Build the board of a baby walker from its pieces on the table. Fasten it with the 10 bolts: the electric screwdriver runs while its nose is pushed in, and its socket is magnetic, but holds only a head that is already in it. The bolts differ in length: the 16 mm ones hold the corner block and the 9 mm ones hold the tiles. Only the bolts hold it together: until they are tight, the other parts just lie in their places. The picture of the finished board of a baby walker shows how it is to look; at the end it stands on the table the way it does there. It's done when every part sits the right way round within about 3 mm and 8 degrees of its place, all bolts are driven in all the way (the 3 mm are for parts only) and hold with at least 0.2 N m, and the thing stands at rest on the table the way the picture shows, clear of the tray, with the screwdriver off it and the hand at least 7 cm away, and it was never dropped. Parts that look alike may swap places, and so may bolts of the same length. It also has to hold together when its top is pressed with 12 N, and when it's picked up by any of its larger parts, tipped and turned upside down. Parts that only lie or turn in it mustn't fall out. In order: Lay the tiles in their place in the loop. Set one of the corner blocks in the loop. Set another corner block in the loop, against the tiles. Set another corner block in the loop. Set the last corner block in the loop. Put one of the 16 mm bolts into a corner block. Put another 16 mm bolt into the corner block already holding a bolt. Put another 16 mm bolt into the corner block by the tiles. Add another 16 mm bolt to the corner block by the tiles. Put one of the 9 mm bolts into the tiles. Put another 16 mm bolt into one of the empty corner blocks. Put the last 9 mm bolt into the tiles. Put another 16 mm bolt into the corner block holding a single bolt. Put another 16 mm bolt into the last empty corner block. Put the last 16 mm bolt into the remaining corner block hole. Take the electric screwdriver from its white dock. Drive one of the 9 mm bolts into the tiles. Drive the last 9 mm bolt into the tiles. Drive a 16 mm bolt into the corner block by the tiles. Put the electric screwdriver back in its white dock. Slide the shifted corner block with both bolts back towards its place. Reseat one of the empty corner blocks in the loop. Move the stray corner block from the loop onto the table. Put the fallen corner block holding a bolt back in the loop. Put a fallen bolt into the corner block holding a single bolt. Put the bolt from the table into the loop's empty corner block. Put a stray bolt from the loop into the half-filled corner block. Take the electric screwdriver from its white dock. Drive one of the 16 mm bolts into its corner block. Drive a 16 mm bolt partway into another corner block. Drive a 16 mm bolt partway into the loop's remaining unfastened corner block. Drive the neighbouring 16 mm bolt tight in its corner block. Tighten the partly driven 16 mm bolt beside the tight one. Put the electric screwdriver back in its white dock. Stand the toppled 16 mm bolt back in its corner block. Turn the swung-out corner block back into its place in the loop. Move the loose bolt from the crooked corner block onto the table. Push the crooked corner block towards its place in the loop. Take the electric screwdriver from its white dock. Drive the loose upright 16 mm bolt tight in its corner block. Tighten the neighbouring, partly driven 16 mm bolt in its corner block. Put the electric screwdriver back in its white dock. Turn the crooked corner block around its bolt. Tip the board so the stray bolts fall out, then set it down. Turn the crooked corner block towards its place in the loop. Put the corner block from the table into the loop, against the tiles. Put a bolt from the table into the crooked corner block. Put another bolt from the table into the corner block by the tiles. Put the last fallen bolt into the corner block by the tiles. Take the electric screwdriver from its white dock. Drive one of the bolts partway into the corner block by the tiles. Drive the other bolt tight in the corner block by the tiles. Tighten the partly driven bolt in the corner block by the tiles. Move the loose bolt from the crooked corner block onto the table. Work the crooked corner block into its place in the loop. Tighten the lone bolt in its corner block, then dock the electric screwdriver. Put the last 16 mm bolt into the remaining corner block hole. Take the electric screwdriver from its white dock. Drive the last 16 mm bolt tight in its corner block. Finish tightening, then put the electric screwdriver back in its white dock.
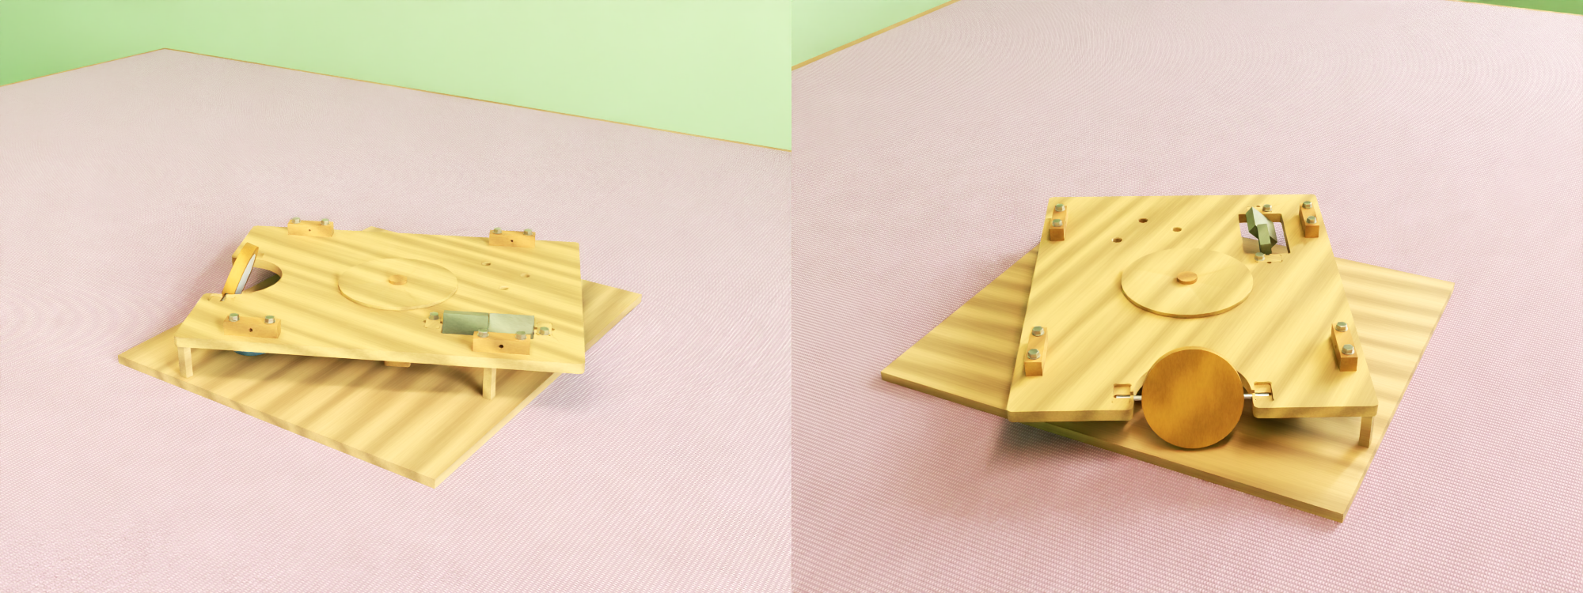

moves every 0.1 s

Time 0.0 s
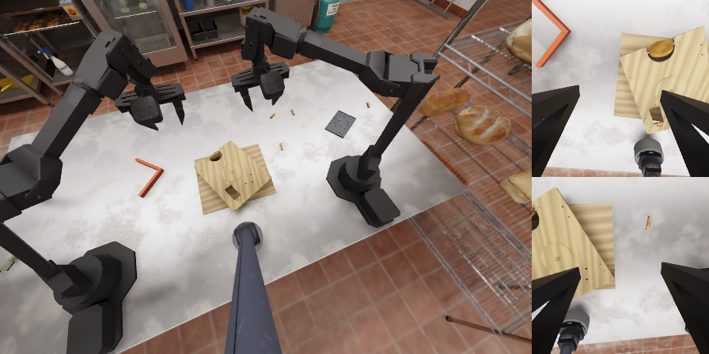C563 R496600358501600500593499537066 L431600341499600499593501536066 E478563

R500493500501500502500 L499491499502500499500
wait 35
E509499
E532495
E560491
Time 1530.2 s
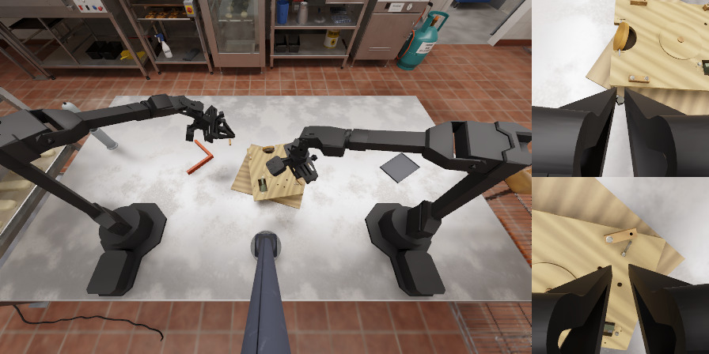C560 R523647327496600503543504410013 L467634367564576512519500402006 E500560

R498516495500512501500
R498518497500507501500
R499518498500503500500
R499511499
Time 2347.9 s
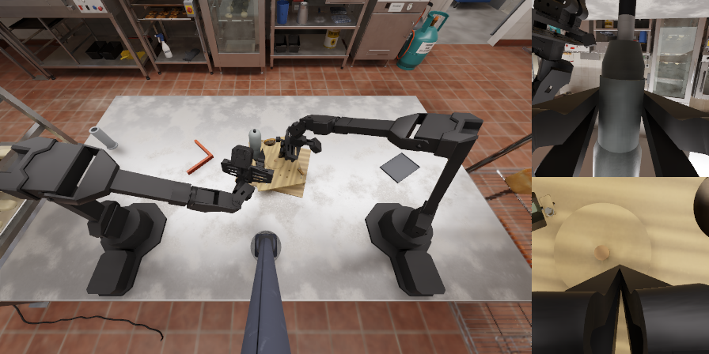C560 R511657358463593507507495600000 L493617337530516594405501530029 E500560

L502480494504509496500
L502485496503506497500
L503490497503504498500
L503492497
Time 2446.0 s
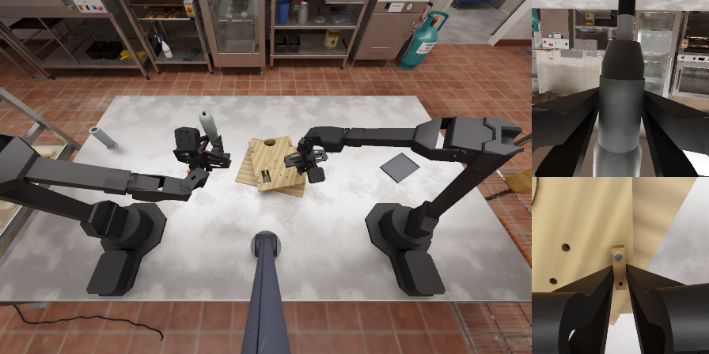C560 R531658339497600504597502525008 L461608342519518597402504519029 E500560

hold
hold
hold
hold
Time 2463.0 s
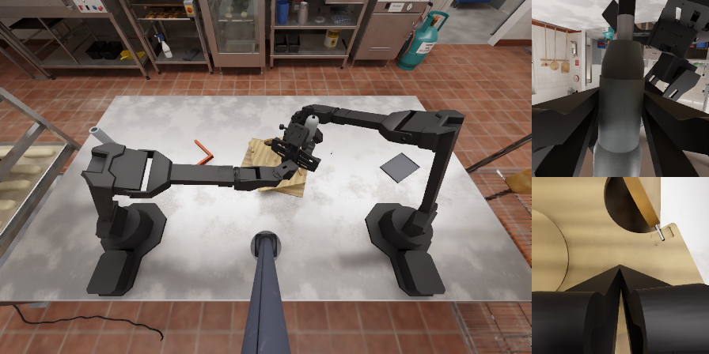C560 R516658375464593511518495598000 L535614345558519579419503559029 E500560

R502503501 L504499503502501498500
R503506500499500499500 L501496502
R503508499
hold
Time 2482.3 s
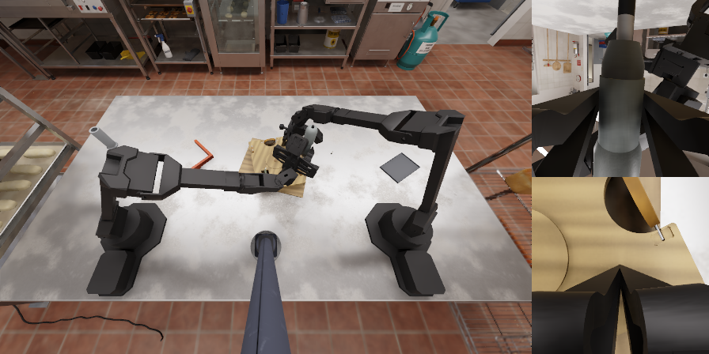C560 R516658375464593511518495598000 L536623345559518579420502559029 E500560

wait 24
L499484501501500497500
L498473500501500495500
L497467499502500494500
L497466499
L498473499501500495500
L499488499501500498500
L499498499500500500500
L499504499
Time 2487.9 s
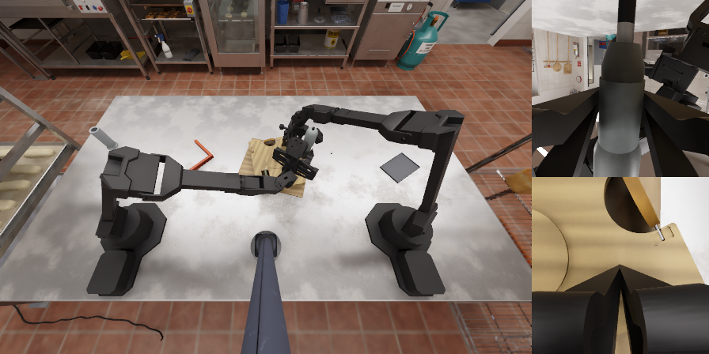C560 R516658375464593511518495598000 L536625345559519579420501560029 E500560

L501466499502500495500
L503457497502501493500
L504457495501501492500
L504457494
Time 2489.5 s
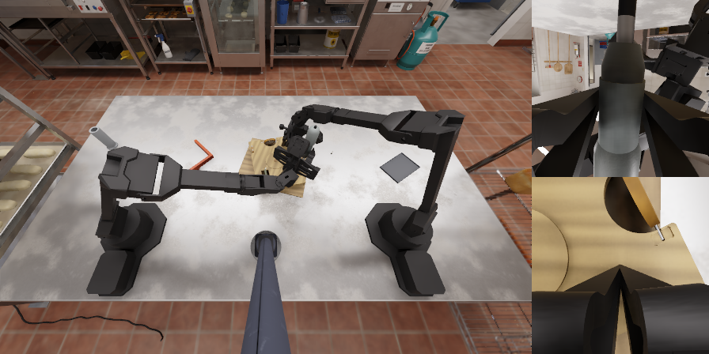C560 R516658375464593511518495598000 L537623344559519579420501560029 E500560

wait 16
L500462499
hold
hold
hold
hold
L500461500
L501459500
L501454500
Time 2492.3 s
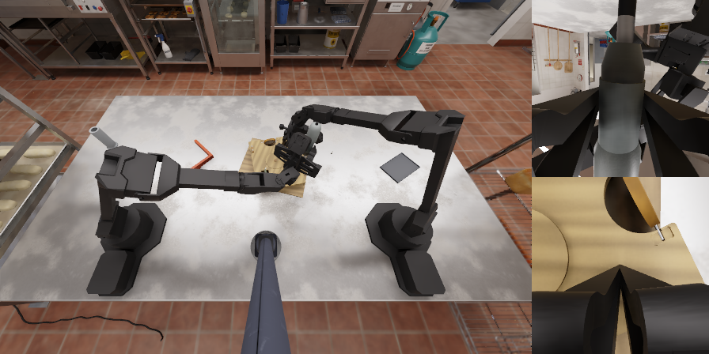C560 R516658375464593511518495598000 L537619344559518579420501560029 E500560

L498448499
L498451499501500493500
L498451499
L498450499
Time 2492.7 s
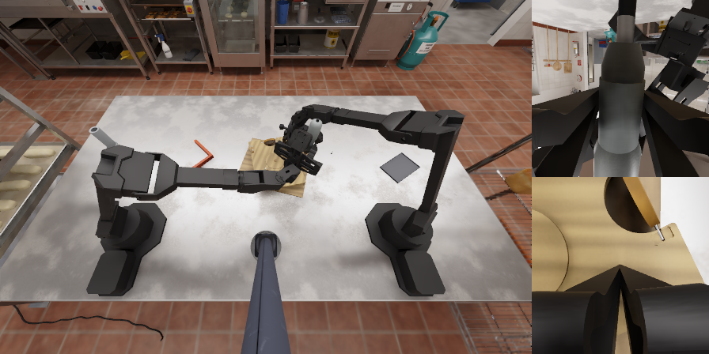C560 R516658375464593511518495598000 L537616344559518579420500560029 E500560

L498449499
L498451498
hold
hold
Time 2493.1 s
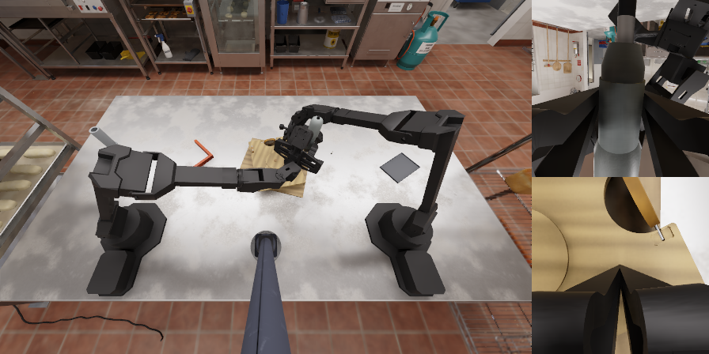C560 R516658375464593511518495598000 L537614344559518579420501559029 E500560

L498458498502501493500
hold
hold
L498458499
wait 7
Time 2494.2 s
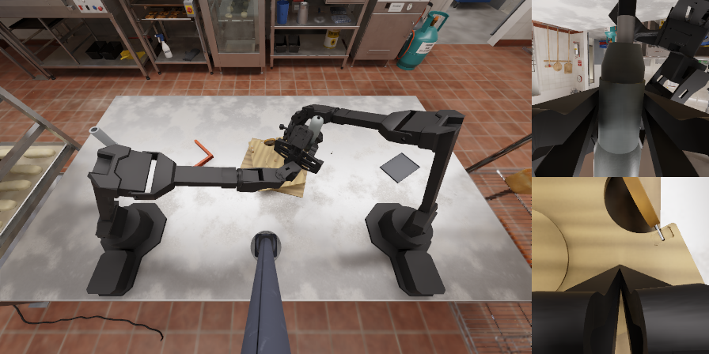C560 R516658375464593511518495598000 L537614344559519579420501560029 E500560

L498459499
hold
hold
hold
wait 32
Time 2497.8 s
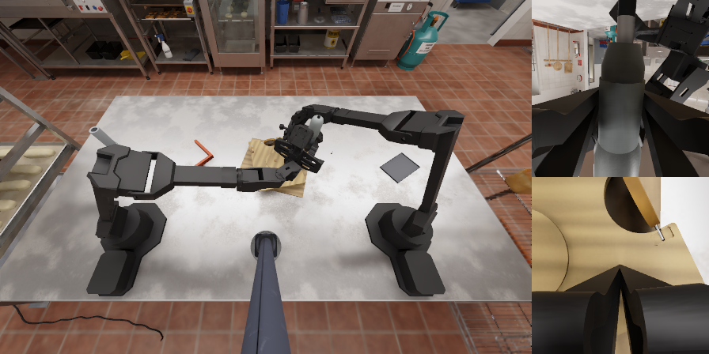C560 R516658375464593511518495598000 L537613344559518579420501560029 E500560

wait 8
R502502500500500500500 L496461500
R499492502501500502500 L493459502502499494500
R497487503502500503500 L484455506502498495500
R497486503 L472451511502496495500
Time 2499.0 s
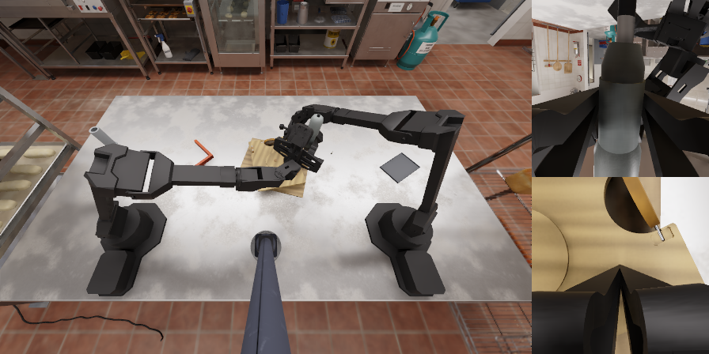C560 R516657375464593511518495598000 L536612344559519579420500560029 E500560

L457451517502493494500
L445454522501491494500
R496481503503500503500 L437458524502490494500
R496471504504501503500 L433462523502490495500
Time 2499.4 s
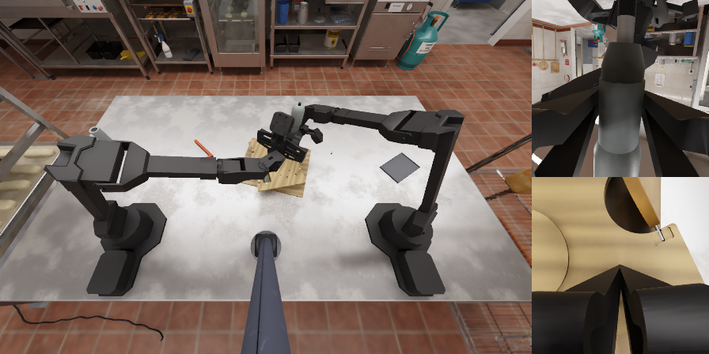C560 R516657375464593511518495598000 L521607350552519584415502552029 E500560

R496459504503502504500 L432466520503490495500
R497445502503503503500 L432470515503490495500
R500444498500507503500 L432473512503491495500
R506457493497512501500 L432476510503491496500
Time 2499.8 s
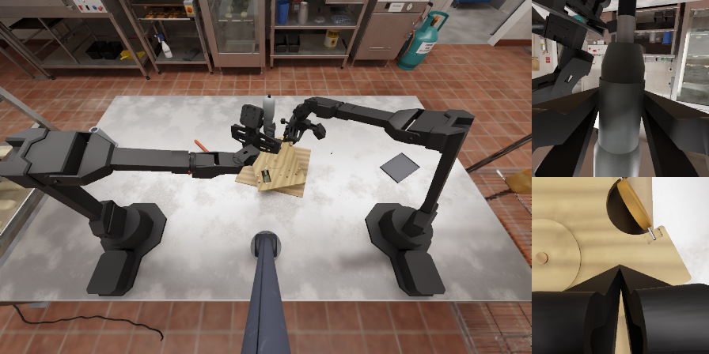C560 R517649374465593511524498597000 L500605355543519588410502543029 E500560

R510472489495517499500 L431478510504492496500
R511482488494519498500 L429481509504492496500
R513487486494520498500 L429484507504492496500
R513488486494520498500 L430486505504492496500
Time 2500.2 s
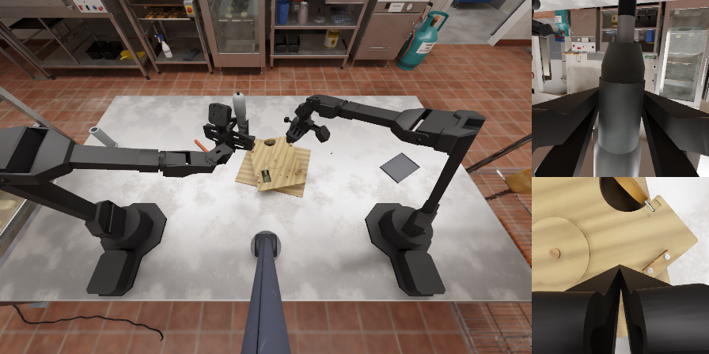C560 R520648370472595509546505589000 L479605357535518592406502535029 E500560

R514488487495520498500 L431488502504492496500
R514488488495520497500 L432491500504492496500
R515488488496520497500 L436493499504493497500
R515488489496520497500 L441495499504493497500
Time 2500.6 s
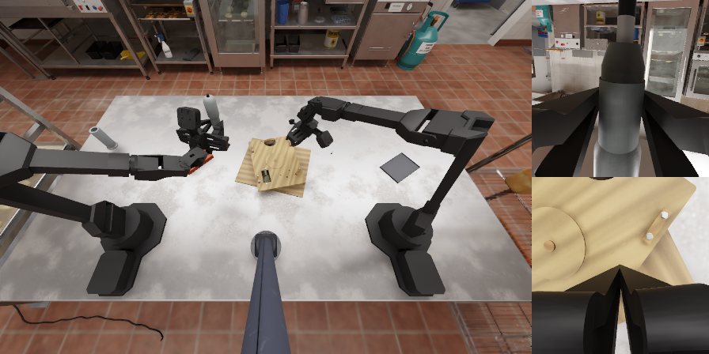C560 R525649366479598507566509574000 L458607357527516595404503527029 E500560

R515488489497520497500 L451495499504495497500
R515488489497520497500 L463494498504496497500
R516489488498521497500 L476492499
R515489488498521497500 L487490499
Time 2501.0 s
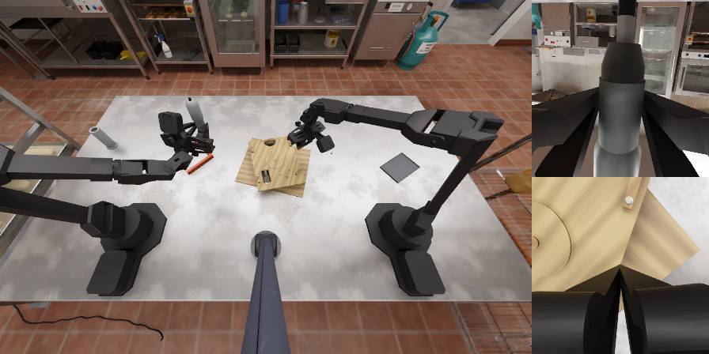C560 R531650363486599506583508555000 L447609357523515596403503523029 E500560

R515489489499521497500
R516488489499521496500
R514496490499520496500
R511511490499518496500
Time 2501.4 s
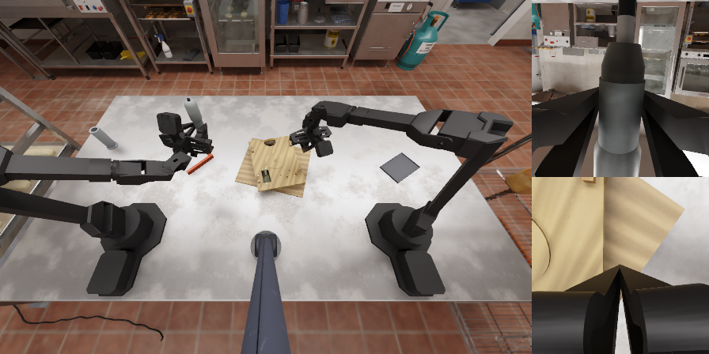C560 R536651359494600505594504533000 L447609357523515596403503523029 E500560

R505522492499513497500
R500527495
R497527498
R496522499
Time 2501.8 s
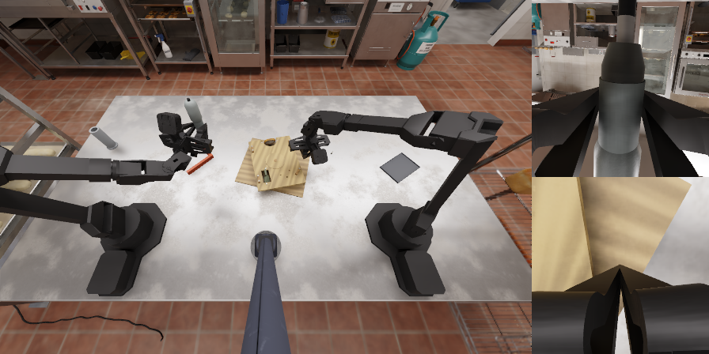C560 R536659358497600504597502524000 L447609357523515596403503523029 E500560

R497514500501500500500
R498507500
R498502500
hold
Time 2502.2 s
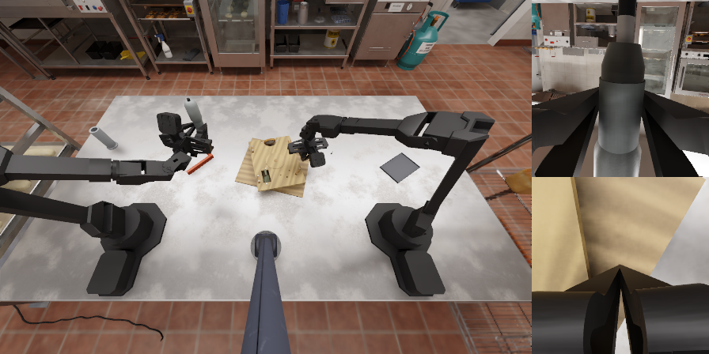C560 R536663357497600504597502524000 L447609357523515596403503523029 E500560

hold
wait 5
R495496501
R489494501501500501500
R483493501501500502500
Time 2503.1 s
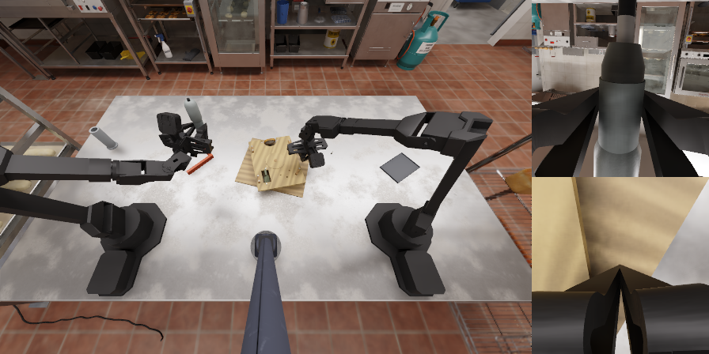C560 R535663357498600504597501524000 L447609357523515596403503523029 E500560

R477491501
R475492500
R474493498
R470493496
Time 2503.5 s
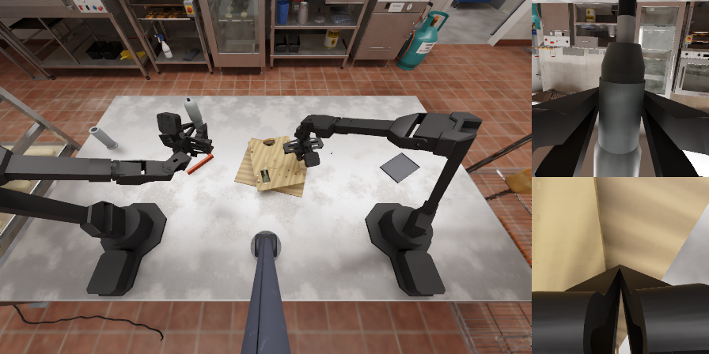C560 R532663358499600503597501523000 L447609357523515596403503523029 E500560

R466492492
R462492489
R458491486
R457490484501497505500
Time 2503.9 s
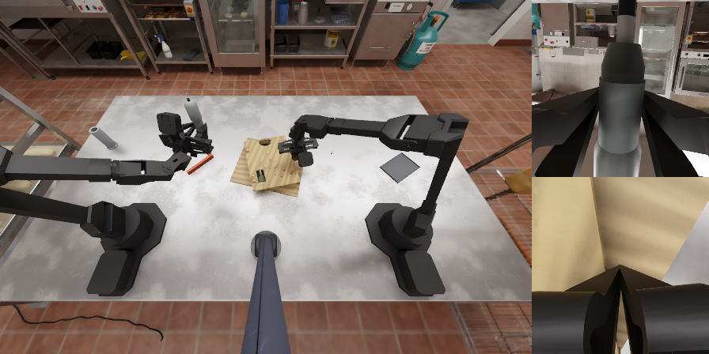C560 R526663358499600504598500521000 L447609357523515596403503523029 E500560

R457490483
R459490483
R462490486
R464490487
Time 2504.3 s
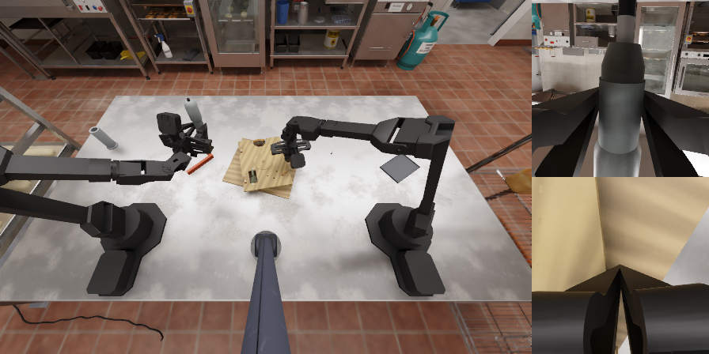C560 R519663356498600503598501521000 L447609357523515596403503523029 E500560

R464490485
R467490485
hold
R478490487
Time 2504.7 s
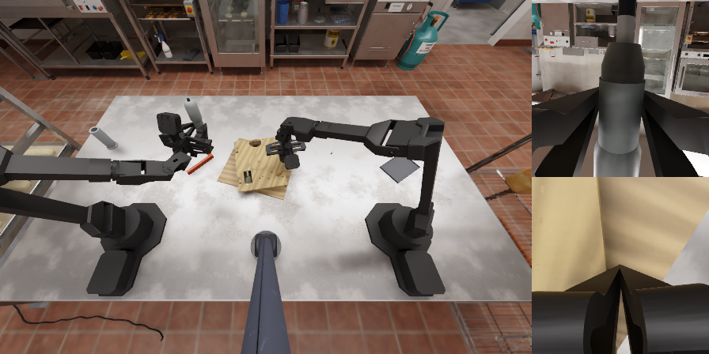C560 R515663355498600504598501521000 L447609357523515596403503523029 E500560

hold
hold
R484491490
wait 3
R489489494501498503500
R497484500502499503500
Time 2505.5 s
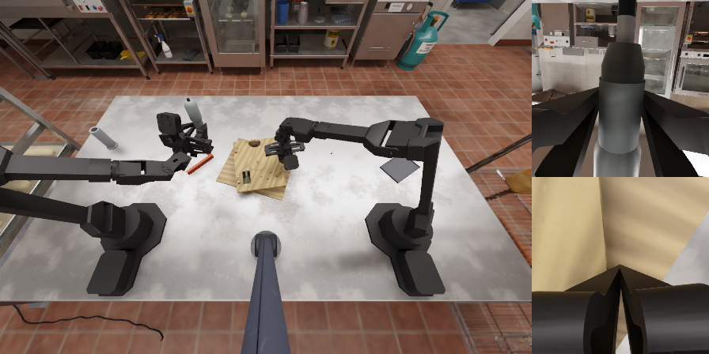C560 R514663354498600504598502521000 L447609357523515596403503523029 E500560

R504476504503500504500
R505464506
R505451507
R504446507
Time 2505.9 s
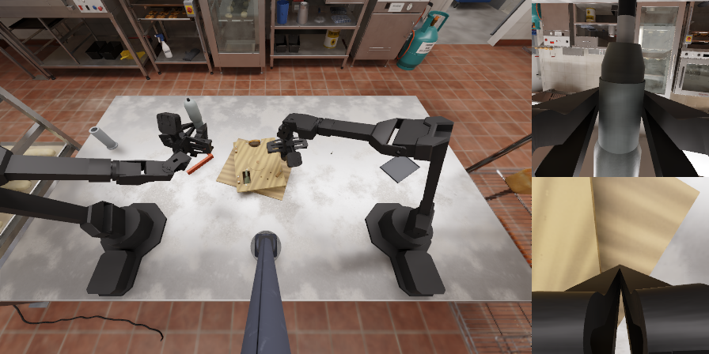C560 R516657355498600504598501522000 L447609357523515596403503523029 E500560

R501447505
R499453504
R498462504
R498470504
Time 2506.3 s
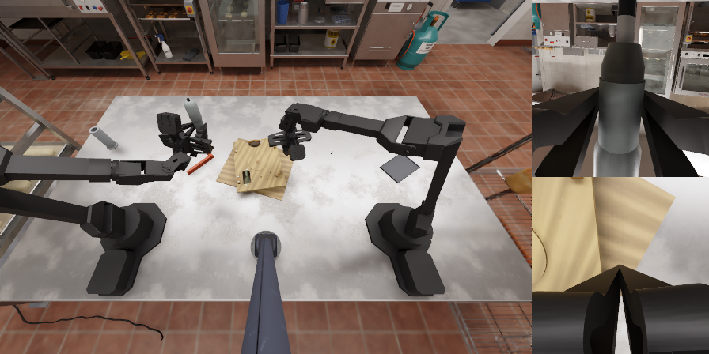C560 R517649355498600504598501522000 L447609357523515596403503523029 E500560

hold
hold
hold
hold
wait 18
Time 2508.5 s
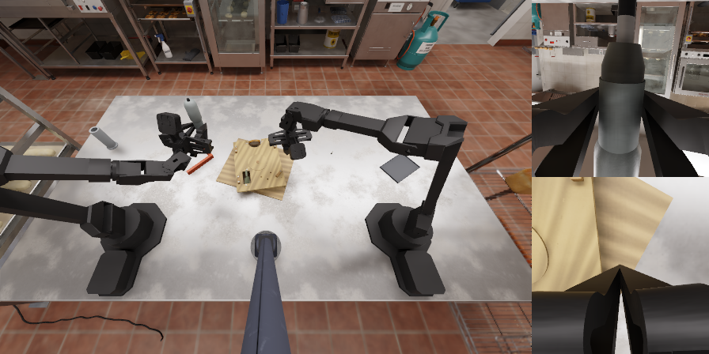C560 R517648355498600504598501521000 L447609357523515596403503523029 E500560

hold
hold
hold
hold
hold
hold
hold
hold
hold
hold
hold
hold
hold
hold
hold
hold
hold
hold
hold
hold
hold
hold
hold
R497481504
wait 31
R497480503
